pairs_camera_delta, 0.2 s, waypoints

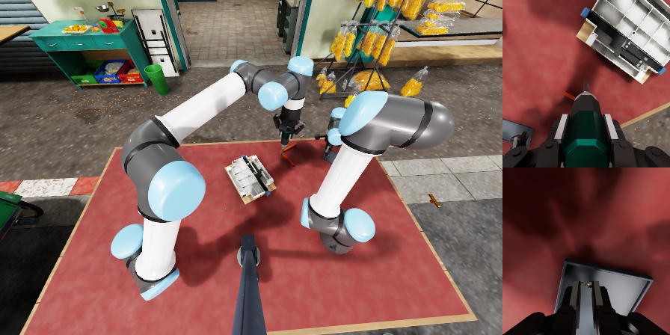R 478 -94 1047, 14 62 77, 55 -69 46, 12. L 156 -152 744, 2 56 83, -90 -36 26, 33. Camera 852, 0 -56 -83

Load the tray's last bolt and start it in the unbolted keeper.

R: position x=+1 y=+0 z=-1 rotation rx=+0.0 ry=-4.9 rz=-7.2 grip=-3 | L: position x=+0 y=-1 z=-1 grip=-33
